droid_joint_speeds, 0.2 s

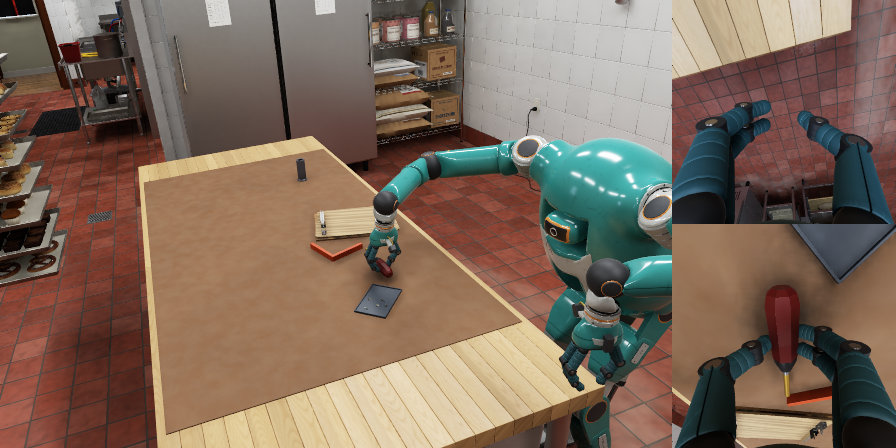R joints 76 67 -51 93 71 -96 41, 537 -333 793, 0 -17 -98, 100 0 0, 24, tips 0 -21 145, 12 21 146, -12 21 146. L joints 69 105 -47 118 -79 80 -161, 410 399 893, 0 0 -100, -96 27 0, 29, tips 0 24 145, 12 -22 146, -12 -23 146. Torso joints 403. Base. Camera 1092 1000 1669, -26 -85 -45, -94 33 -7

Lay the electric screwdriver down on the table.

[0.00, -0.05, -0.04, -0.03, -0.06, -0.02, 0.02, 0.93, 0.000, 0.000, 0.000, 0.000, 0.000, 0.000, 0.000, 0.000, 0.000, 0.00, 0.00, 0.00, 0.00, 0.00, 0.00, 0.00, 0.77, 0.000, 0.000, 0.000, 0.000, 0.000, 0.000, 0.000, 0.000, 0.000, 0.000, 0.000, 0.000, 0.00]
